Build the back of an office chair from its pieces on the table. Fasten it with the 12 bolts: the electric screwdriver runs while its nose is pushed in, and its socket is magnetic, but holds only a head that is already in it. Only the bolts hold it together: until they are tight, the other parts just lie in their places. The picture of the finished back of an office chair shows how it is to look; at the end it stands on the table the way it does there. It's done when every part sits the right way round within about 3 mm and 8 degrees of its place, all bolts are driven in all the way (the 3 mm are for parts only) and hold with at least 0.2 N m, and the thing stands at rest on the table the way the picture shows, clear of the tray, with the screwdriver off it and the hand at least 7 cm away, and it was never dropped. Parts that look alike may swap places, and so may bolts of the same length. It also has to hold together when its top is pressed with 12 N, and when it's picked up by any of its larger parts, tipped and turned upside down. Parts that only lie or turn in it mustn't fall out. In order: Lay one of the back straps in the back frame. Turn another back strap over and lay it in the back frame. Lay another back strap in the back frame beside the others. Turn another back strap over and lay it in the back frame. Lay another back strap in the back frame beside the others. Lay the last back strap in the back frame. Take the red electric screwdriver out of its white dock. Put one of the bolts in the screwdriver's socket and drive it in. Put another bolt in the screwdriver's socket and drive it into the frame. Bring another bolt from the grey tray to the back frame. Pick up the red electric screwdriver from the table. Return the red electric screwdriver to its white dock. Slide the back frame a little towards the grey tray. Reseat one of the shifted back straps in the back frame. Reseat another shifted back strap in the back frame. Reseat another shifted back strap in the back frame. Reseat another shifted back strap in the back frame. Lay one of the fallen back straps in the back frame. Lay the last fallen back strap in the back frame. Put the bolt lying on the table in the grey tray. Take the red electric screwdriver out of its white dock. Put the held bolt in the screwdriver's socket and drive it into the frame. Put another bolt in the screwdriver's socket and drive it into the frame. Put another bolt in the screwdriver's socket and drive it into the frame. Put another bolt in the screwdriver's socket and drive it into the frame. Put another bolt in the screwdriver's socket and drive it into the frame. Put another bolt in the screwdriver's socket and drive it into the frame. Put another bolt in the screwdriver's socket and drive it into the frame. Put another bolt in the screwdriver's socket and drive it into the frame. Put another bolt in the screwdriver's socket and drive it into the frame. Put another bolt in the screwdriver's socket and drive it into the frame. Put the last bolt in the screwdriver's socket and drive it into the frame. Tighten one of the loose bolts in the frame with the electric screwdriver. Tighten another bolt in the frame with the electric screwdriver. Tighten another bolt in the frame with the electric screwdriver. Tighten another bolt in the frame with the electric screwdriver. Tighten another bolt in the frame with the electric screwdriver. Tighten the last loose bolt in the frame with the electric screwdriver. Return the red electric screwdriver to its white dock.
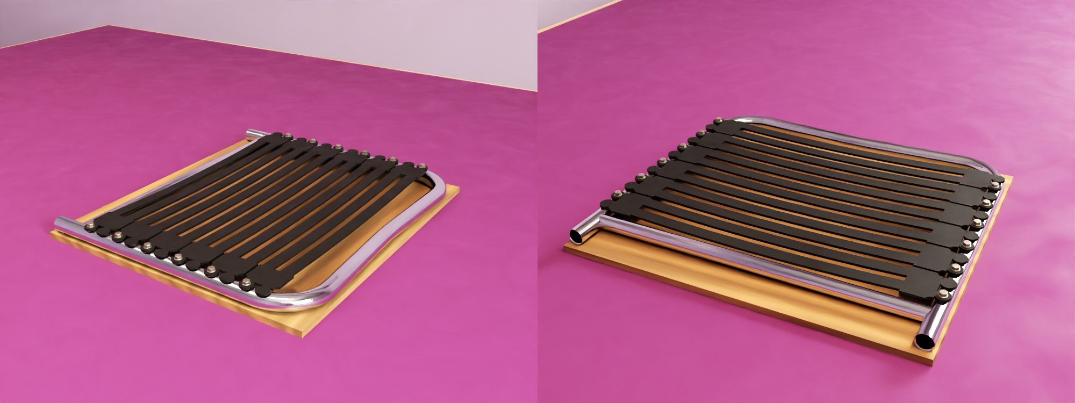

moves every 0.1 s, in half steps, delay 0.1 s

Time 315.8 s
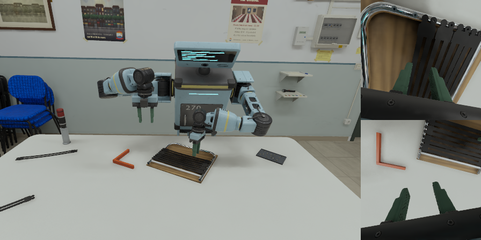C522 R466599478501600501600499502044e409572522 L528652495494599489456488411032e608604492

hold
L500498500
hold
hold
hold
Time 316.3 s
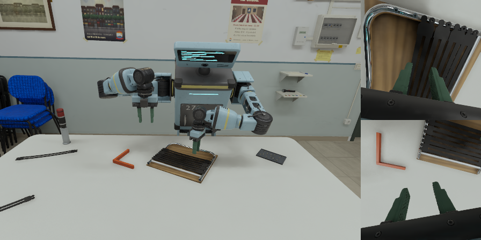C522 R466599478501600501600499502044e409572522 L528650495494599490456488411032e608603491

hold
B500497500
B500494500
B501490500
B502487500
B502484499
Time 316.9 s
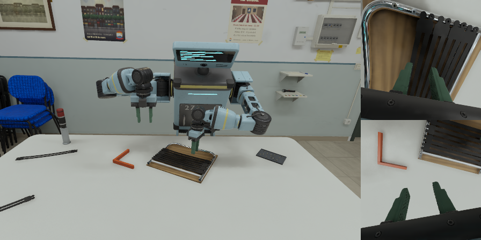C522 R464599478501600501600499502044e406572522 L526650495494599490456488411032e605603491

B502481499
B502478500
B502476500
B502474499
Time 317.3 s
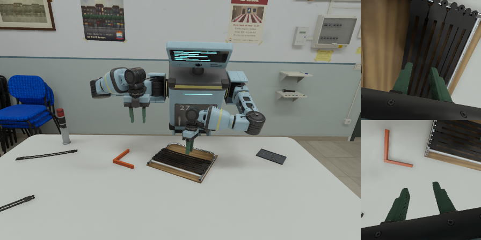C522 R456599477501600501600499501044e398572521 L517650494494599490456488411032e597603490

B502471499
B503469499
B503467499
B503466499
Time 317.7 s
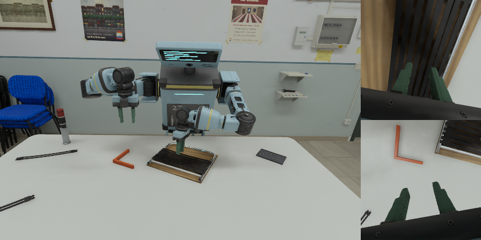C522 R443599477501600501600499501044e385572520 L505650493494599490456488411032e584603488

B504465500
R500500500 B504463500
B504462499
B503462499
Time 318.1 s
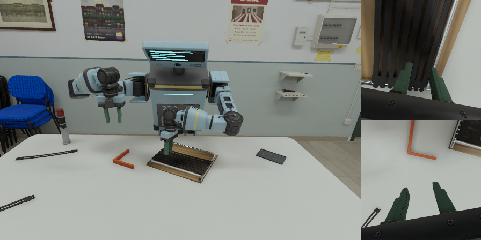C522 R427599475501600501600499501044e369572519 L489650491494599490456488411032e568603487

B503462499
B504461499
B504462499
B504463499
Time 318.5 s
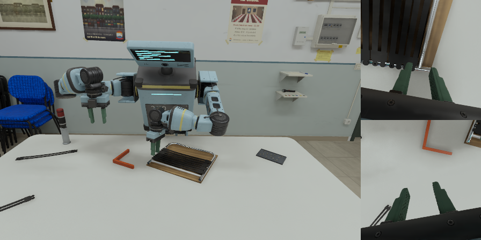C522 R409599474501600500600499501044e352572518 L471650490494599490456488411032e551603485

B503464499
B503464499
B503465499
B503467499
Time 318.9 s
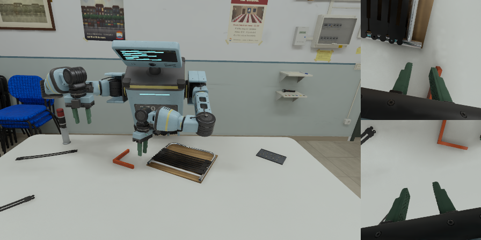C522 R393599472501600501600499500044e335572517 L455650488494599490455488411032e534603483

B503469500
B503472500
B503474499
B502476499
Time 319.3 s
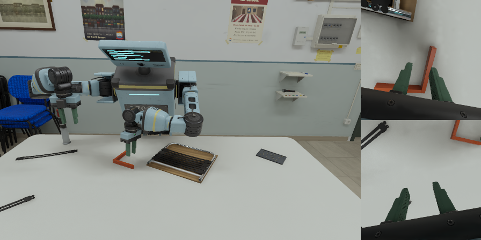C522 R378599471501600501600499500044e321572516 L440650487494599490455488411032e520603482

B502479500
B502482500
B501484499
B501487499
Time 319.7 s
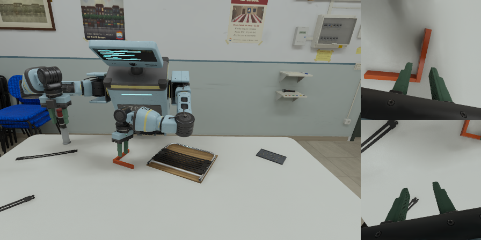C522 R368599470501600501600499500044e312572515 L431650486494599490455488412032e510603481

B501491500
B501494500
hold
hold
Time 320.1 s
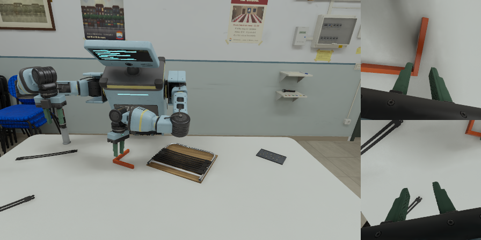C522 R364599470501600501600499500044e307572515 L426650485494599490455488412032e506603480

hold
hold
hold
hold
hold
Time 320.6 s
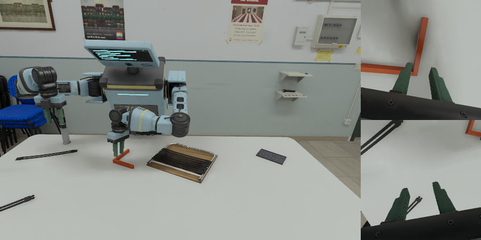C522 R364599470501600501600499500044e307572515 L426650485494599490455488412032e506603480

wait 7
L500500500500500500511
R498506494500504500500 L508494497
R497514486500508500500e500498500 L518486495
R494528474500514500500e502494500 L536478493502500500500
R491542461500518500500 L554470492e550484500
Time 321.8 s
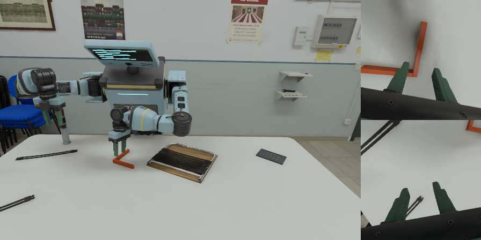C522 R363601468501600500600499495044e307572515 L429648485494599490455488412043e507602480

R488560447500526500500e507516487 L569462486504500498500
R485570439500532500500 L579456482e572482502
R483564435498532500500e513514481 L584446477502500498500
R481572439500534500500 L591454483506500498500
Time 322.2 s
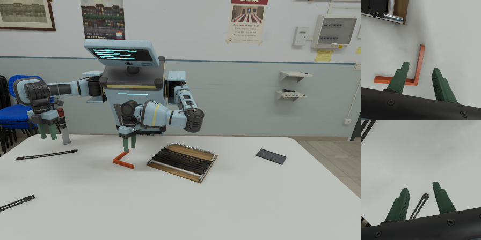C522 R361615455501600501597499475044e309575512 L445639482494600492455490411044e521597481

R483562435496534500500 L591448481504500498500
R483568437498534502500 L593452483504500498500
R483566437500534500500 L589452481504500498500e579460534
R485568437498534500500 L589452481504500498500e575446538
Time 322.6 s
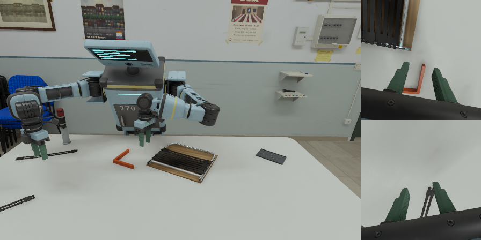C522 R357630441500600501587500451044e313580506 L465628477495600495455493411043e540591487

R481570435498534500500 L587448481504500498500
R477568438498534500500 L585446483504500498500
R479562443498530500500 L585448483504500498500e556464546
R488552453498524500500 L585450483504500498500e554454550
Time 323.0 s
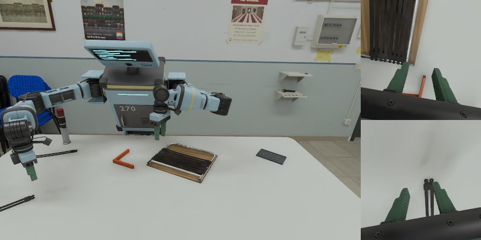C522 R352645427501600501571500430044e320586499 L484616474497600497454496411043e556582496

R493536464498518500500 L587448483
R496522476498512500500 L587446483504500498500e540470547
R499512488498506500500e511508493 L581452485e534466543
L571462488502500498500
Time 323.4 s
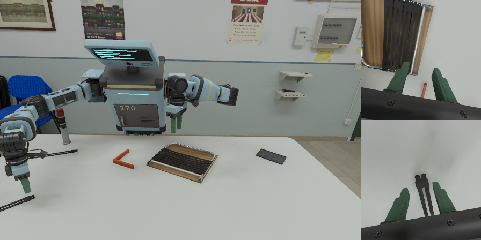C522 R351652420501600500562499422044e327589494 L503604470498600500454499411043e566574507

L554474492
L534480493502500498500
L516492495
hold
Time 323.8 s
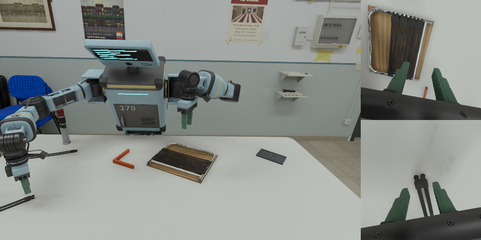C522 R351652420500600500562499422044e327590494 L514599468499600501454500411043e571571513

hold
L500500500
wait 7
R498500498
R494506496
R491512493502502500500
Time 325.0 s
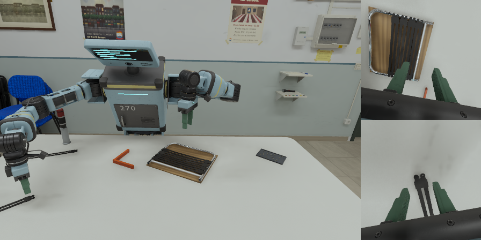C522 R351652420500600500562499422044e327590494 L514599468499600501454500411043e571571513

R485522489
R481528483
R478534482
R479536484500502502500
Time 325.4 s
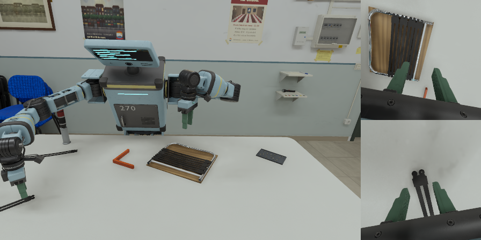C522 R347657418501600501561500421044e330592492 L514599468499600501454501411043e571571513

R483532487
R489524491500500500500
R494514494
R498506498
